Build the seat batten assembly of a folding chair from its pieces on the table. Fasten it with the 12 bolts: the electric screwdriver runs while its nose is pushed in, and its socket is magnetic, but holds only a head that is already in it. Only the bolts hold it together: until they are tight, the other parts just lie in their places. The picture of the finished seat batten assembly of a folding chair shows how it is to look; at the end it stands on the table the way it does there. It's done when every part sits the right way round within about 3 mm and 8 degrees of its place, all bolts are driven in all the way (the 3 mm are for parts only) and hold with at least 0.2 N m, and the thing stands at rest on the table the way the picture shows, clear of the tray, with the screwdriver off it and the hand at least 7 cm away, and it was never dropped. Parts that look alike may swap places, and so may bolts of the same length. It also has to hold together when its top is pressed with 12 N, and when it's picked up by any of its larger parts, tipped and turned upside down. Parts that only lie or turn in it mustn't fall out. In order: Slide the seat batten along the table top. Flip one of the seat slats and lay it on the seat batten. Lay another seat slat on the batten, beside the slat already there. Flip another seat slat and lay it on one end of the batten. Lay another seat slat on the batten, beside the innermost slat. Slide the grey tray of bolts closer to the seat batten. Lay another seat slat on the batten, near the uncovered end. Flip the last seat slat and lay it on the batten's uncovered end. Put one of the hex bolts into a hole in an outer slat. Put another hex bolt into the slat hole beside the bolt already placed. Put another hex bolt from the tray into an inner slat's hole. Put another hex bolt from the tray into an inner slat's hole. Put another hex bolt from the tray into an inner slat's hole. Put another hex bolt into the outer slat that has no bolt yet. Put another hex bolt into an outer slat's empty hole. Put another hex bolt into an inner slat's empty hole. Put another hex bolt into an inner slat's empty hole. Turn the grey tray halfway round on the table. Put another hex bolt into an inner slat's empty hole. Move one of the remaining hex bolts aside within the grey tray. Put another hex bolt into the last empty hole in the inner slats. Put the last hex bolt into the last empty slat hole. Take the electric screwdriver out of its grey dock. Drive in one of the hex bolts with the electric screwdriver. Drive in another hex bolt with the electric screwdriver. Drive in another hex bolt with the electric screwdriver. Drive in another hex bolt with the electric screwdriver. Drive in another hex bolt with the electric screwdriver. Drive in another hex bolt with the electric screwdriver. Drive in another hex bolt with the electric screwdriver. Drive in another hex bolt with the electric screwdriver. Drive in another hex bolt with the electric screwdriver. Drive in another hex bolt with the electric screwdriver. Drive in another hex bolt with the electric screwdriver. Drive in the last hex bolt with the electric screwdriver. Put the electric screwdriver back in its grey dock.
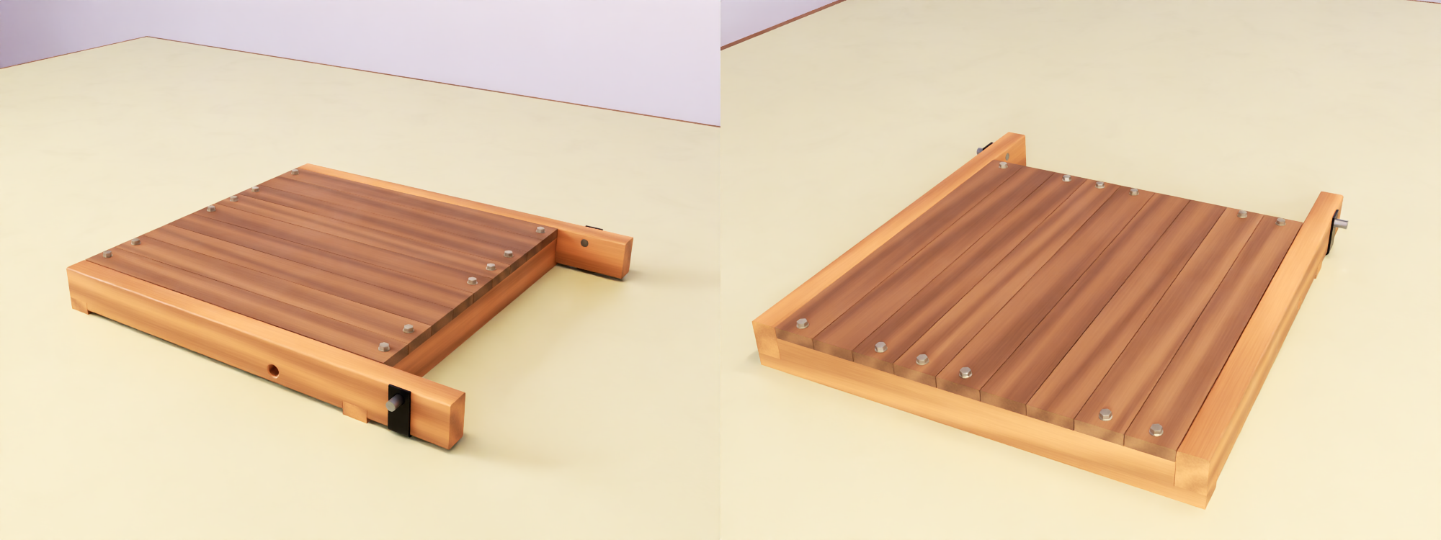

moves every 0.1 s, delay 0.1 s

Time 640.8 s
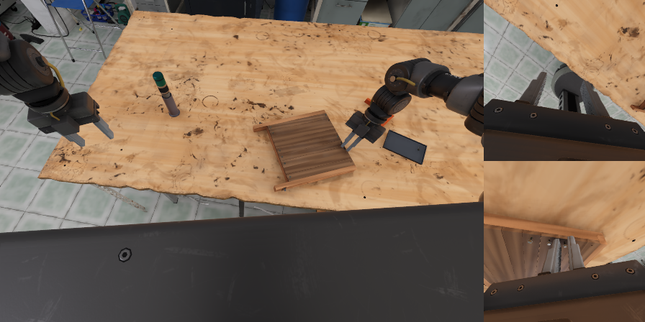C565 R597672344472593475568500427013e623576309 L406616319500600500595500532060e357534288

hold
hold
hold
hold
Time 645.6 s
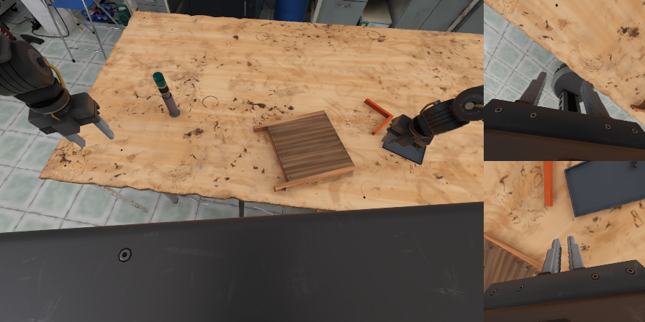C565 R633663345502596529582515445013e650563276 L406616319500600500595500532060e357535288

R556511497520501481507
R555514497519502481500
R553516499518503481509
R544516500515502484500
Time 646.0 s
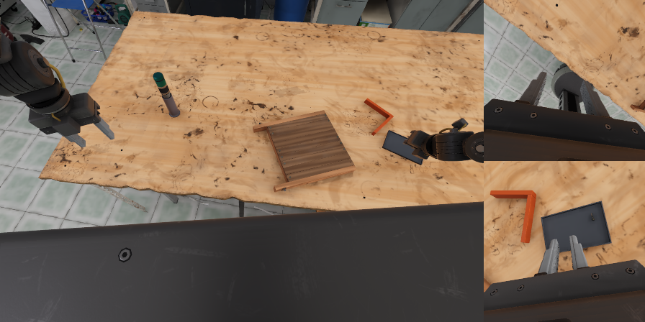C565 R659668344529577556585506448026e653567265 L406616319500600500595500532060e357535288

R535516498512502487500
R522513498508501491500
R510511499505500495500
R503507500
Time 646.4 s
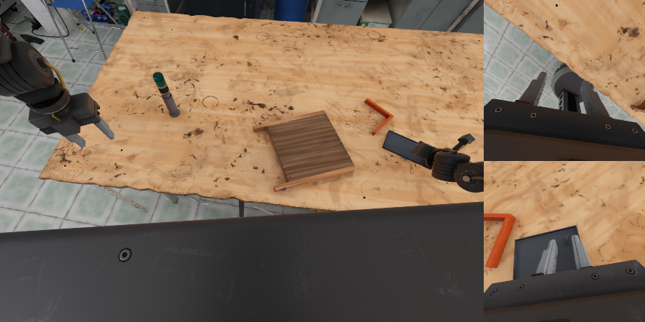C565 R672673344542563566584500446026e650574266 L406616319500600500595500532060e356535288

R501503500501500499505
hold
hold
R500500500500500500497
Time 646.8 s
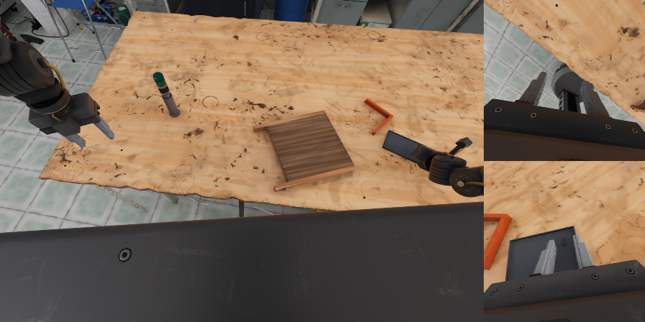C565 R672675344542561567584500446031e650575266 L406616319500600500595500532060e357535288

hold
hold
R500500500
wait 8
R500500500500500500483
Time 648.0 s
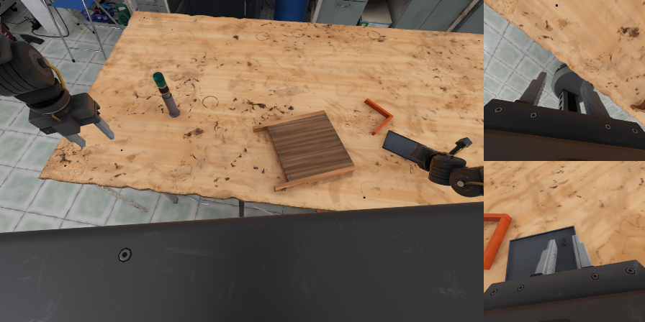C565 R672675344542561567584500446028e650575266 L406616319500600500595500532060e357535288

R500501502
R501502504e499500506
R501502505500499500500
R501502505
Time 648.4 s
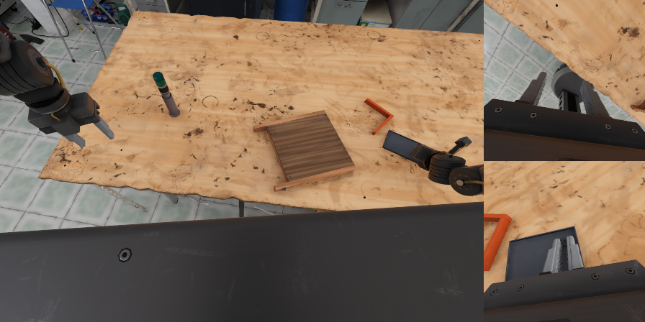C565 R672674345542561567585500447011e650575268 L406615319500600500595500532060e357534288

R501503504499498501500
R501503504
R502503503500499500500
R500504502
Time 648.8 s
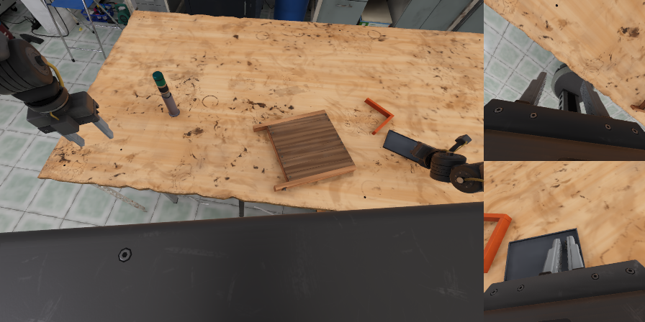C565 R673676347540562567586500448011e649576269 L406615319500600500595500532060e357534288

R500504501
R500503501
R500504500
R500505500
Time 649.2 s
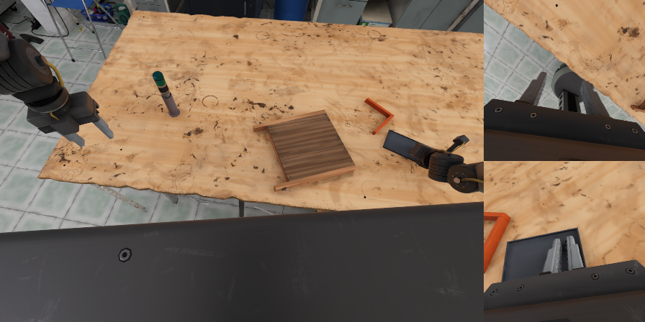C565 R673677347540562568586500449011e648577270 L406615319500600500595500532060e357534288

R500505500
R500504500
R500500500
R499500500
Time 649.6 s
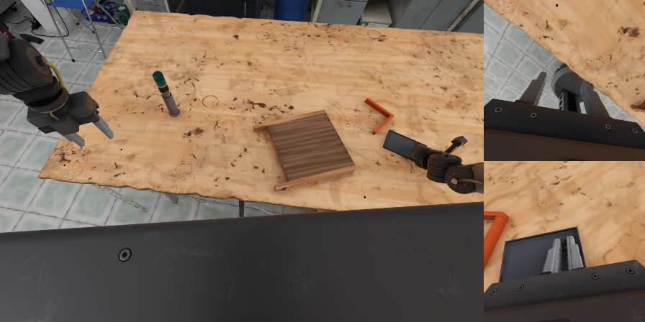C565 R673678347541561568586500448011e648578271 L406615319500600500595500532060e357534288

hold
hold
hold
hold
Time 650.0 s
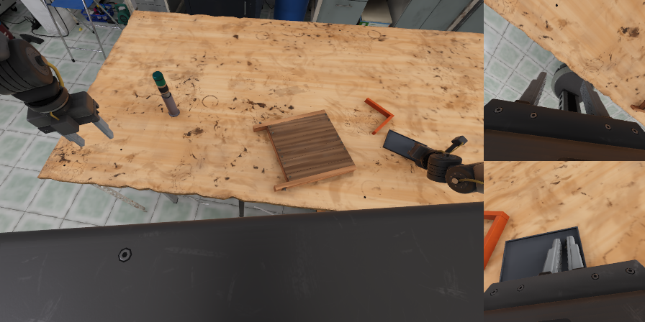C565 R673678347540562568586500449011e648578270 L406615319500600500595500532060e357534288

R500500500500500500489
hold
hold
hold
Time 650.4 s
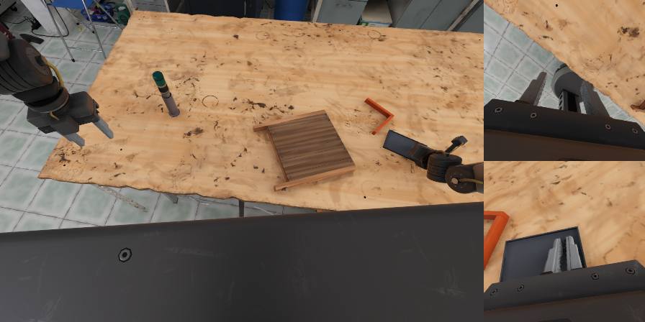C565 R673678347540562568586500449006e648578270 L406615319500600500595500532060e357534288

hold
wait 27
R499497500
R497493499499500501500
R492487498498501502500
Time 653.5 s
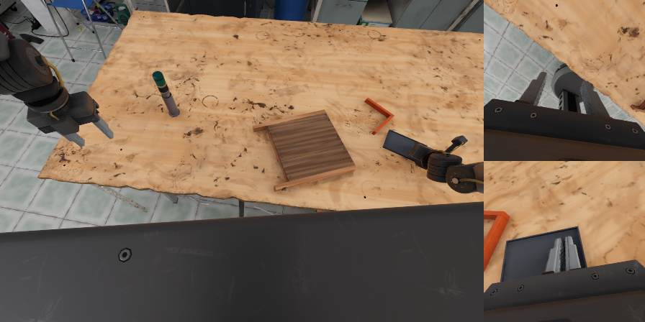C565 R672677347540562567586500449006e648577270 L406615319500600500595500532060e356534288

R485483496495502504500
R473480493492502506500
R464478490490503508500
R456480489487504510500
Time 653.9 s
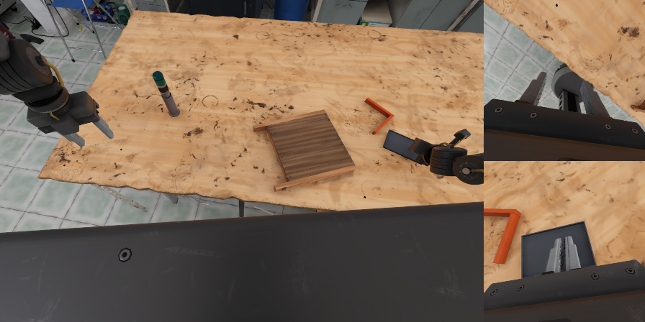C565 R662669344537571559584502446006e652568266 L406615319500600500595500532060e357534288

R452483488485505512500
R449485488484505512500
R447487489484505512500
R443490487484506513500
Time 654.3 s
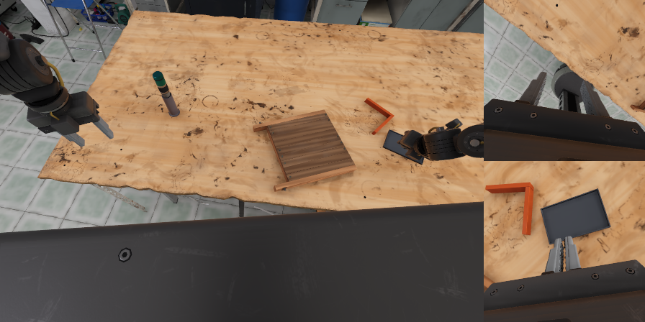C565 R644663340528585544580504440006e653563267 L406615319500600500595500532060e357534288

R442494484483506513500e488501532
R443497483483506512500
R444499484483506512500
R444504485483506513500
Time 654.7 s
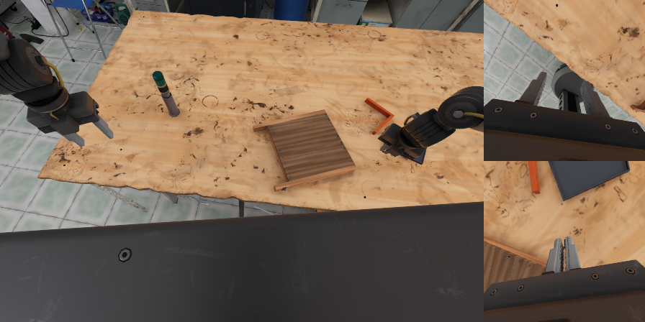C565 R618661333513597519574503432006e647564281 L406615319500600500595500532060e357534288

R448509487484505512500
R458512489487504510500
R469513491490503507500
R481511495494502505500
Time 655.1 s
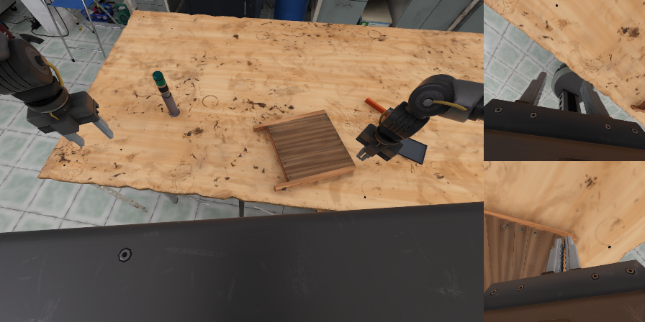C565 R602664329500600501569501428006e642568289 L406615319500600500595500532060e357534288

R490508498
R497504499
hold
hold
